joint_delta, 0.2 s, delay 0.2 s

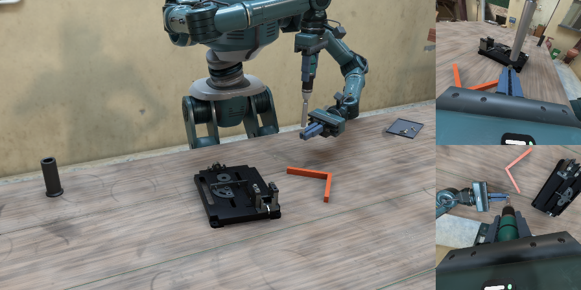R joints 96 8 -81 91 -84 100 54, 410 36 294, 1 0 -100, 50 -87 1, 30. L joints 17 44 -47 104 -56 32 -87, 410 45 105, 26 -95 -18, -97 -26 0, 4. Torso joints 396. Base. Camera 1364 -634 655, -82 34 -45, 38 92 0

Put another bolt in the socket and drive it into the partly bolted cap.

R487500489504487488501470 L501501500502499499502496 B500500500
